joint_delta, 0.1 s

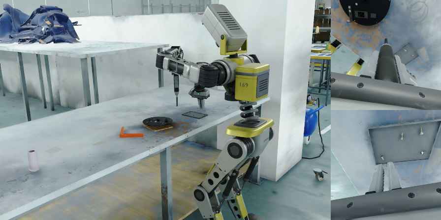R joints 55 50 -68 112 -119 102 -39, 398 -246 61, 2 -21 -98, 100 9 0, 10. L joints 100 -3 -90 65 -80 93 100, 467 -73 232, -1 -1 -100, 53 -85 0, 30. Torso joints 378. Base. Camera -794 1528 649, 62 -73 -27, -77 -64 -3

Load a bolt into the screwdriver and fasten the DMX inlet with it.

R488512480504466497501500 L500501500501500500500490 B500500500
